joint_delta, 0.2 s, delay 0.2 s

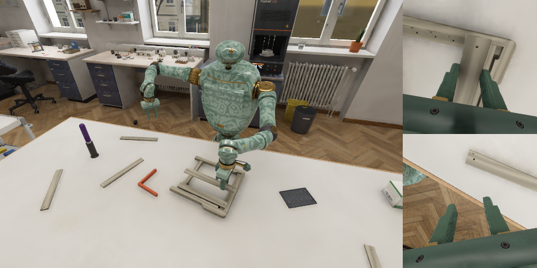R joints 133 80 -125 120 -119 101 -54, 412 -390 153, 0 0 -100, 88 -47 0, 41. L joints 80 26 -50 59 104 -131 -16, 642 270 120, 0 0 -100, 100 6 0, 33. Torso joints 247. Base. Camera 1193 487 823, -69 -43 -58, -53 85 0

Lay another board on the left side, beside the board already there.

L484495501499476524486467 B500500500
